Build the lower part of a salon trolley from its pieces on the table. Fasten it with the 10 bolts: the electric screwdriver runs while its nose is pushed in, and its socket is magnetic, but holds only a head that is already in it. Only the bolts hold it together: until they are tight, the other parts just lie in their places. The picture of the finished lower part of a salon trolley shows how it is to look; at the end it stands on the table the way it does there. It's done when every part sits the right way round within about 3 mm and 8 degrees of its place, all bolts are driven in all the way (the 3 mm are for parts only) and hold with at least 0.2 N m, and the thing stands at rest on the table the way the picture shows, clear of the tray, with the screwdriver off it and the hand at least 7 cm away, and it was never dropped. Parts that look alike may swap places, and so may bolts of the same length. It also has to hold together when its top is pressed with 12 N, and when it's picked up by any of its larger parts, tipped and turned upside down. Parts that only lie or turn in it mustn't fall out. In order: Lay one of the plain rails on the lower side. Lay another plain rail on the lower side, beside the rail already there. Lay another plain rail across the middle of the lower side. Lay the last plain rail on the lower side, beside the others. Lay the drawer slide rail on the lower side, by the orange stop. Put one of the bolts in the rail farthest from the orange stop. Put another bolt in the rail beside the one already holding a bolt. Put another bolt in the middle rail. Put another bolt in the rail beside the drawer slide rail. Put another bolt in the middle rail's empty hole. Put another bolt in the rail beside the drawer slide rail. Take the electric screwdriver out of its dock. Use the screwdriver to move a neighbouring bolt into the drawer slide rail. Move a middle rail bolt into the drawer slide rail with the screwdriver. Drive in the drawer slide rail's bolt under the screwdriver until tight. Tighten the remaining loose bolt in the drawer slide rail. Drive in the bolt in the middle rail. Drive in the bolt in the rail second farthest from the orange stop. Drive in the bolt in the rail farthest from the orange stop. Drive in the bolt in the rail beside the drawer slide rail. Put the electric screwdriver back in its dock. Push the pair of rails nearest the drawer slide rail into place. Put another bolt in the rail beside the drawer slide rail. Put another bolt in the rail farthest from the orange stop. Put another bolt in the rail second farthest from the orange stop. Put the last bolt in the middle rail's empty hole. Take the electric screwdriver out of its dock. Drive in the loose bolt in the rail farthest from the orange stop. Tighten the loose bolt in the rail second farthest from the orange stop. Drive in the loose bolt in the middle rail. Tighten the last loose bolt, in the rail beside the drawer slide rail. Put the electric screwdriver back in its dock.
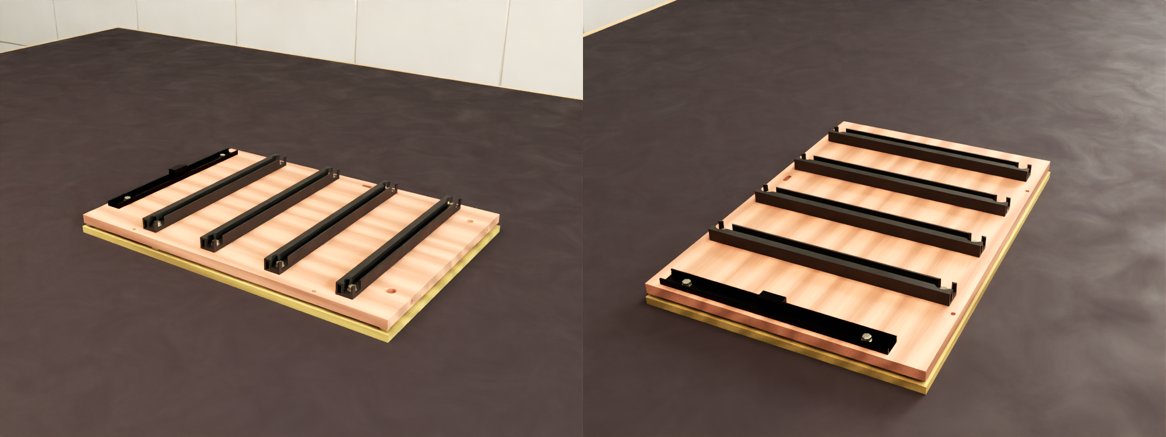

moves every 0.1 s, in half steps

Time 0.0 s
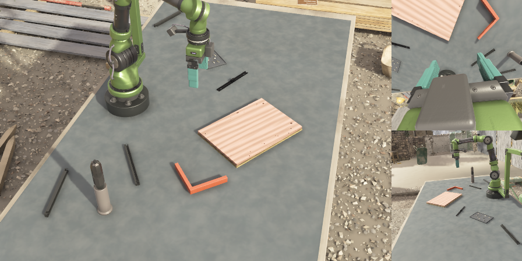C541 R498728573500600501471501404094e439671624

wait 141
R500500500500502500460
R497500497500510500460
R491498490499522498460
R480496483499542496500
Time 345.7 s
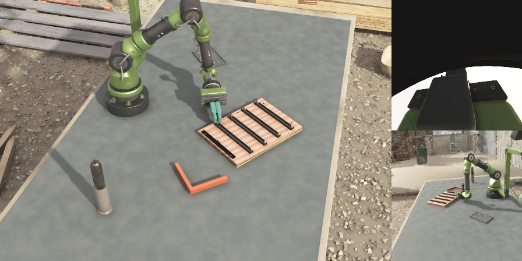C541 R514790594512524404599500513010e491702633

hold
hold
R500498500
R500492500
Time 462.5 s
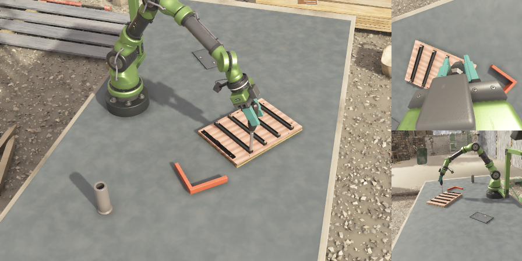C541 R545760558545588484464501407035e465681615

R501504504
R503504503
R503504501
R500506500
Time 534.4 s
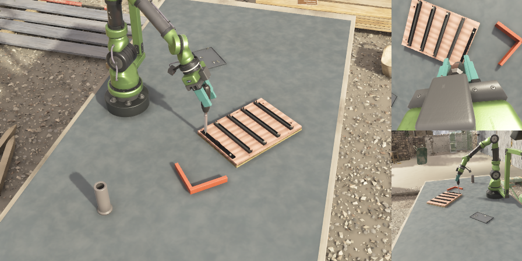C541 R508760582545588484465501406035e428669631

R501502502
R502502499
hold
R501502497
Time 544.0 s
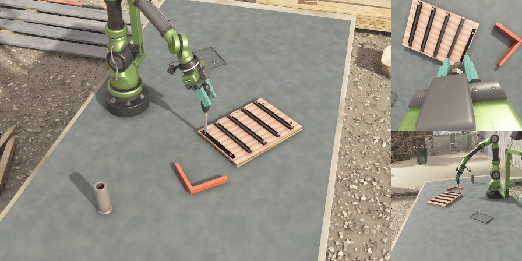C541 R507759581545588484465501406035e428669631

hold
hold
hold
hold
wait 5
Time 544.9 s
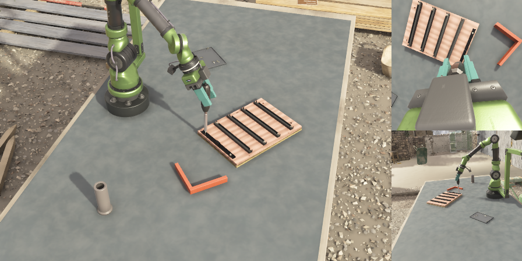C541 R507759581545588484465501406035e428669631

hold
hold
hold
hold
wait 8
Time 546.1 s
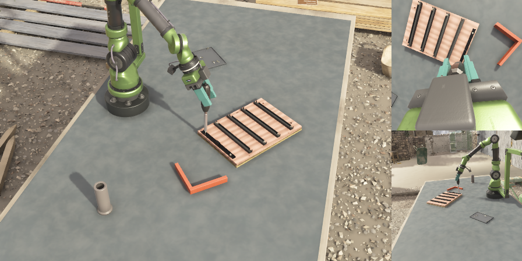C541 R507759581545588484465501406035e428669631

hold
hold
hold
hold
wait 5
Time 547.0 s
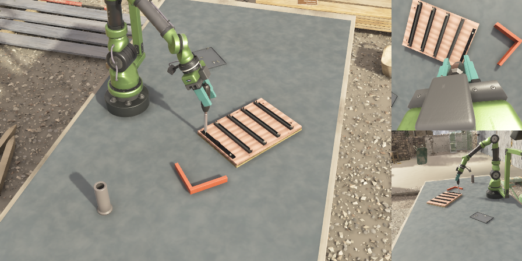C541 R507759581545588484465501406035e428669631

hold
hold
hold
hold
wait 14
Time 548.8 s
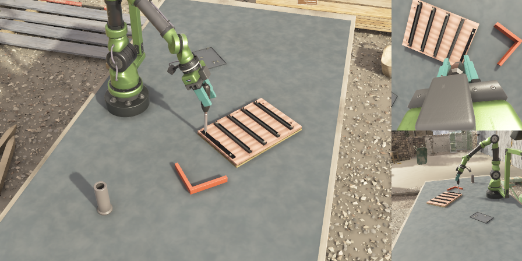C541 R507759581545588484465501406035e428669631

hold
hold
hold
hold
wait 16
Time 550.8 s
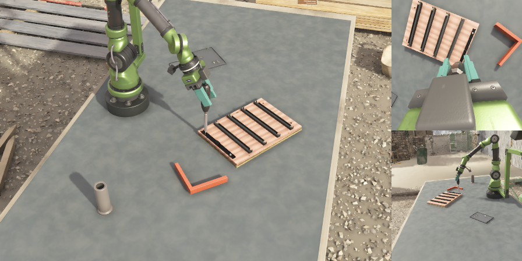C541 R507759581545588484465501406035e428669631

hold
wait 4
R499496498
R497492499
R496494499
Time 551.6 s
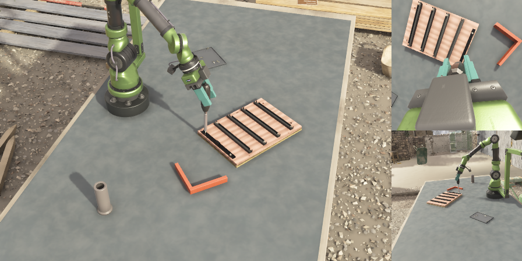C541 R507758581545588484465501406035e428669631

R494498502
R496504501
R498506501
R500506500
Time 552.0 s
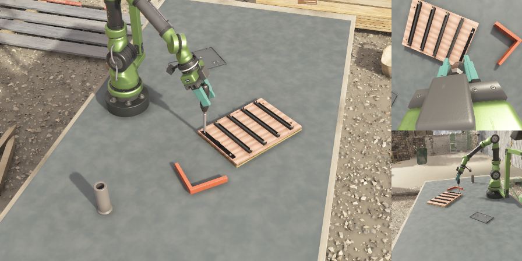C541 R507759581545588484465501406035e427669631

R502506499
R500506500
R498504501
hold
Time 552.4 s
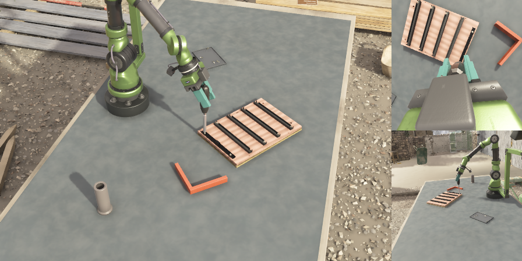C541 R507760581545588484465501406035e428669631

hold
R501500502
hold
R502500499
hold
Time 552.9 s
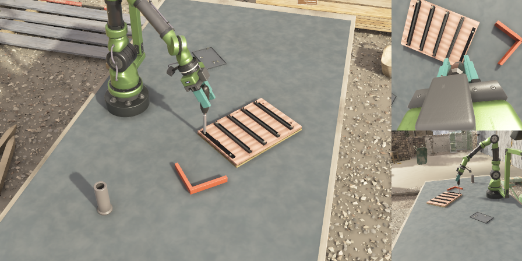C541 R507760581545588484465501406035e428669631

hold
hold
hold
R498500501
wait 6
R498500501
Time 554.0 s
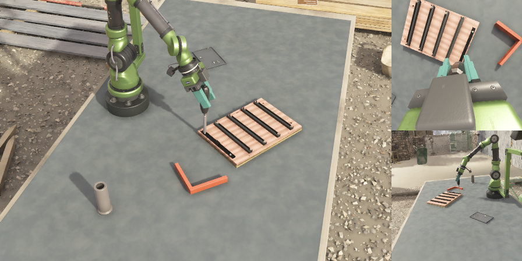C541 R507761581545588484465501406035e428669631

R497502503
hold
R501500502
hold
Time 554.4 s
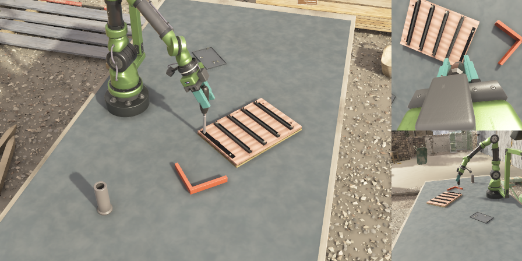C541 R506761582545588484465501406035e428669631

R503500501
hold
R502498499
R499500498
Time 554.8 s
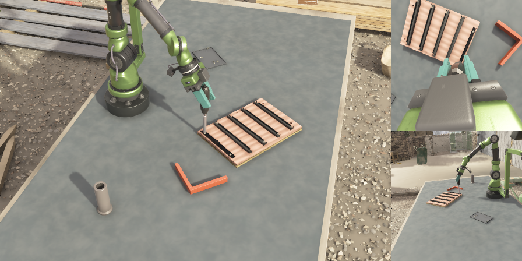C541 R507761582545588484465501406035e428669631

R499500496
R497500497
hold
R498500501
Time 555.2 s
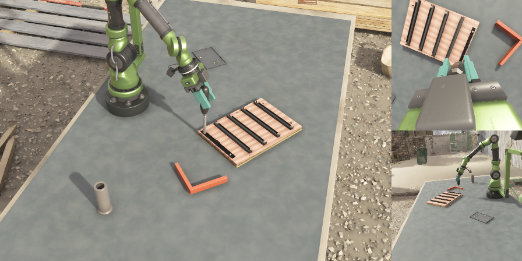C541 R507761581545588484465501406035e429669631

R501500502
hold
hold
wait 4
R500498500
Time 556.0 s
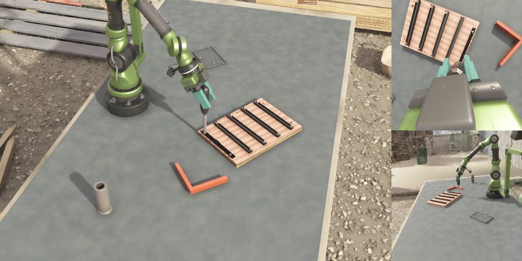C541 R507761581545588484465501406035e429669631

R499496498
hold
R497498499
R498500501
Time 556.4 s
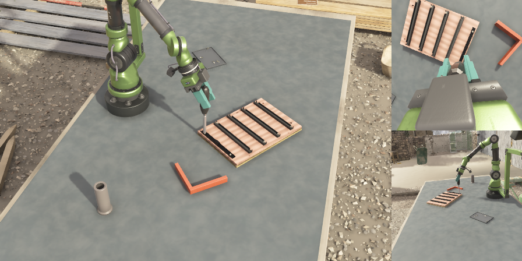C541 R507761581545588484465501406035e429669631

R499500503
hold
R501500504
R503500503
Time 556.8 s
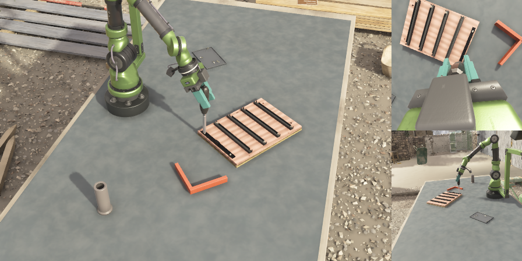C541 R506761582545588484465501406035e428669631

R503502501
R501502497
hold
hold
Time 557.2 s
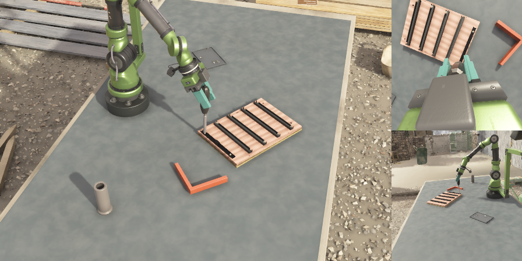C541 R507761582544588484465501406035e429669631

R498504501
hold
hold
hold
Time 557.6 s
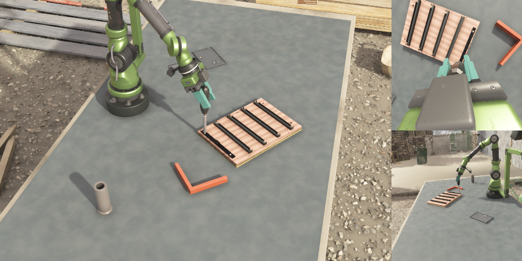C541 R507761582545588484465501406035e428669631

hold
R499502498
hold
R499500498
hold
R501500497
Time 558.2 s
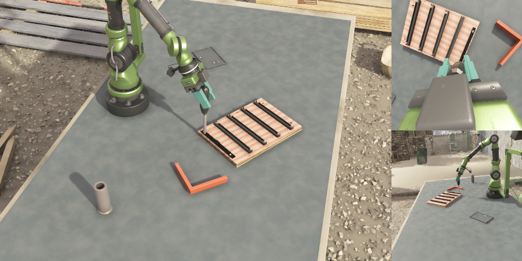C541 R507761581545588484465501406035e429669631

hold
R501500497
R499500498
hold
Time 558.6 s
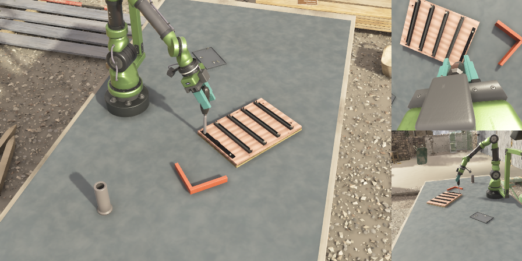C541 R507761581545588484465501406035e429669631

R497500499
R496500499
R496500501
R499500503
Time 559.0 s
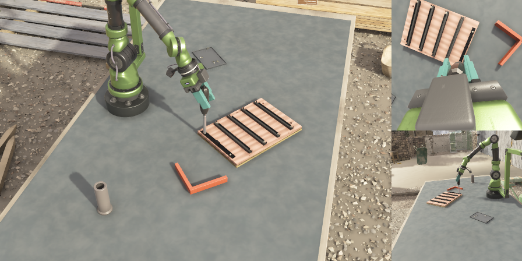C541 R506761581545588484465501406035e428669631

R501500502
R502502499
hold
hold
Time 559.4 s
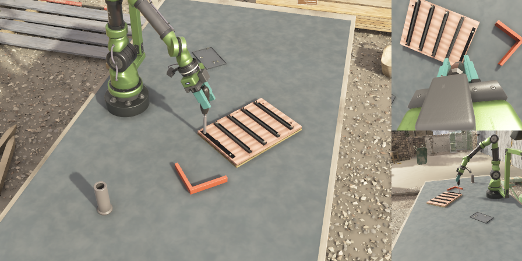C541 R507761581545588484465501406035e429669631

hold
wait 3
R498500501
R497500503
R497500503
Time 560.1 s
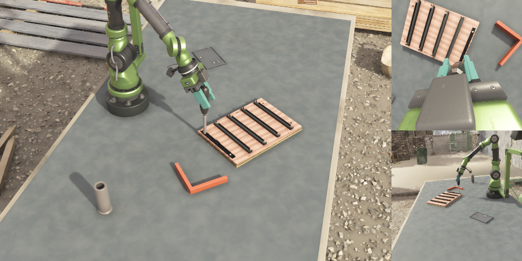C541 R506761581545588484465501406035e428669631

R497500505
R499500504
R501500504
hold
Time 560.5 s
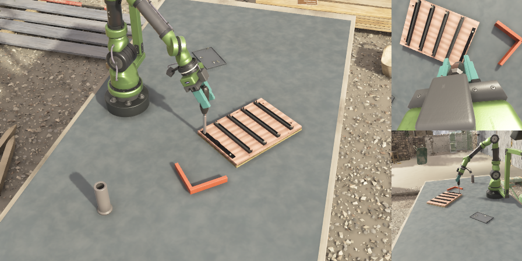C541 R506761582545588483465500406035e428669631

R503500501
R502502499
R499502498
R497502497
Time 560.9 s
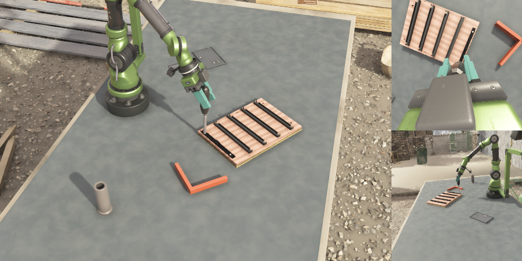C541 R507761581545588484465501406035e428669631

R496502499
R498502501
R499502503
hold
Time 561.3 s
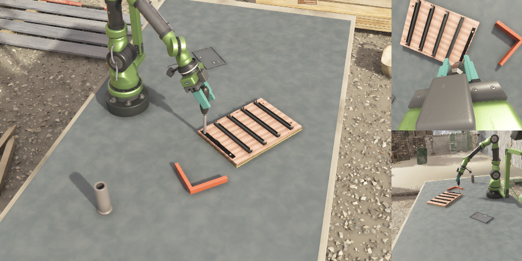C541 R507761581545588483465501407035e428669631

hold
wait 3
R500502500
R499500498
hold
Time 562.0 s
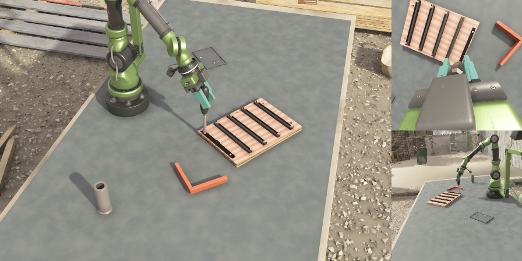C541 R507761581545588484465501406035e428669631

R499500496
R497500497
hold
R496500501
